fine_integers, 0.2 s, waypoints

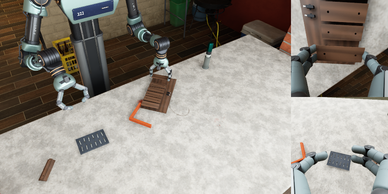R 550 -284 264, 69 13 -71, 18 -98 0, 47, tips 0 -33 130, 12 32 131, -12 32 131. L 378 273 63, 1 1 -100, -75 -66 -1, 98, tips 0 59 146, 12 -56 147, -12 -56 147. Base. Camera 1256 -387 964, -60 38 -70, 53 85 0
54992,-28443,26406,-28281,-2625,-11685,4713,0,-3262,12965,1151,3171,13055,-1151,3151,13053,37815,27319,6297,-28545,12917,-81,9771,0,5887,14604,1151,-5589,14696,-1151,-5600,14699,0,0,0

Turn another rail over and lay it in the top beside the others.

55009,-28381,26434,-28282,-2626,-11684,4714,0,-3257,12966,1151,3175,13047,-1151,3229,13131,37540,27256,3097,-28547,12916,-73,8288,0,4703,14699,1151,-4661,14781,-1151,-4673,14780,-3,-69,-1
